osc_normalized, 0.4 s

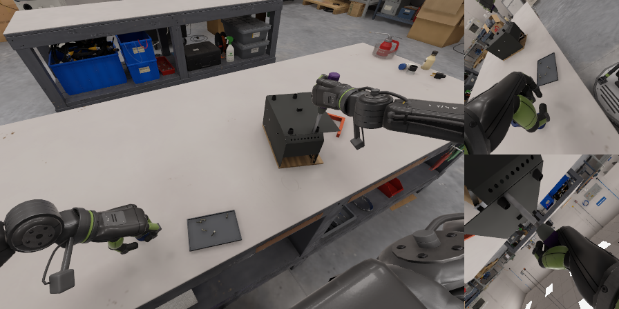R 500 -568 278, 61 -79 -12, 74 61 -28, 0, tips 34 64 103, 20 39 67, 5 37 67, -9 32 65, -23 33 65. L 373 65 92, 1 -4 -100, -9 99 -4, 6, tips 18 -32 106, 18 -62 108, 7 -44 74, -10 -40 66, -21 -39 60. Base. Head -26 46. Camera 93 -36 611, 62 -31 -72, -44 -90 0

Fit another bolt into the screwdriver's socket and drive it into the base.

[-0.003, 0.011, 0.051, 0.000, 0.000, 0.000, 1.00, 0.000, 0.000, 0.000, 0.001, 0.006, 0.006, 0.000, 0.000, 0.000, 0.000, 0.000, 0.000, 0.000, 0.000, 0.000, 0.000, 0.000, 0.000, 0.000, 0.000, 0.000, 0.88, 0.000, 0.000, 0.000, 0.000, 0.000, 0.000, 0.000, 0.000, 0.000, 0.000, 0.000, 0.000, 0.000, 0.000, 0.000, 0.000, 0.000, 0.000, 0.000, 0.000]
